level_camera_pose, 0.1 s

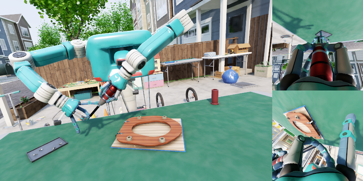R -252 268 619, 69 71 16, -22 0 98, 0, tips 0 -5 110, 87 0 116, 0 5 110, -84 0 117. L -157 177 619, -72 70 4, 42 47 -77, 28, tips 0 24 122, 17 0 122, 0 -17 122, -24 0 122. Base. Camera 382, -3 25 97, 99 12 0
R437567405569571516478500598000t500500500i500500500m500500500r500500500 L461544405428570504542547423028t500500500i500500500m500500500r500500500 B500500500

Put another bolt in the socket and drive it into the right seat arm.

Rt500502499i502500499m500496497 L460545405428570504542547423013t500471482i465505474m499535473r541504467
